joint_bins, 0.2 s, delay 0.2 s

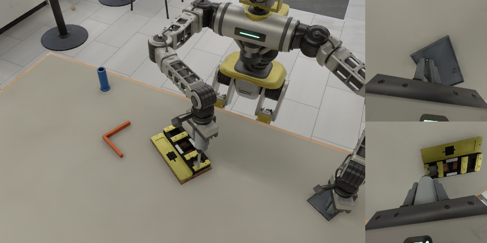R joints 92 8 -89 66 -89 92 -92, 516 -7 942, 1 0 -100, -50 -87 0, 38. L joints 62 65 -77 75 -98 74 -61, 454 458 777, 0 0 -100, -94 -34 0, 10. Torso joints 375. Base. Camera 1163 249 1799, -61 -30 -74, -45 89 0

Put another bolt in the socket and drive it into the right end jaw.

128 128 128 128 128 128 128 64 127 128 128 128 128 127 128 23 128 128 128 128
